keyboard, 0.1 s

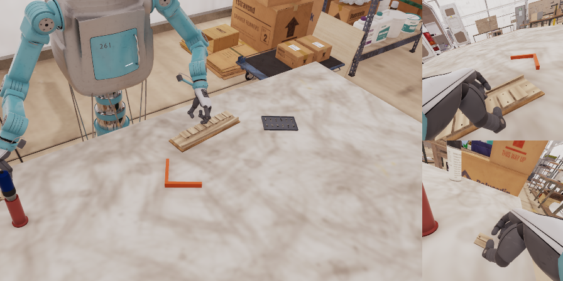R -648 1034 944, 20 91 -35, -87 0 -50, 6, tips 18 32 106, 18 62 108, 7 43 74. L 0 1012 1333, -28 88 -38, -66 11 75, 30, tips 15 -16 107, 16 -78 108, 7 -43 74. Base. Camera 1060, 4 64 77, 100 -6 0

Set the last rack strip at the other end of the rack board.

R> d1 f6 s5
